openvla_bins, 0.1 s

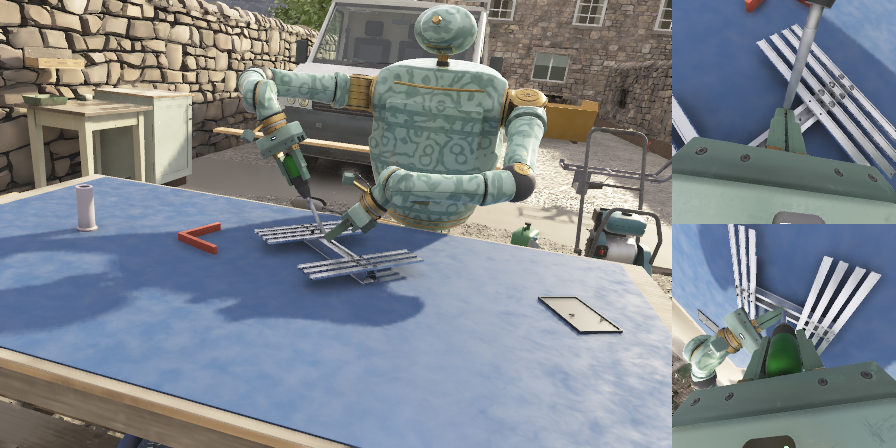R -91 -111 1185, 41 90 14, -78 27 56, 34. L -13 29 1203, -73 55 40, 29 -28 92, 2. Base. Camera 457, 9 -95 -31

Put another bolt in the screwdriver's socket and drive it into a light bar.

128 128 129 123 116 126 57 128 128 128 128 128 128 0 128 128 128
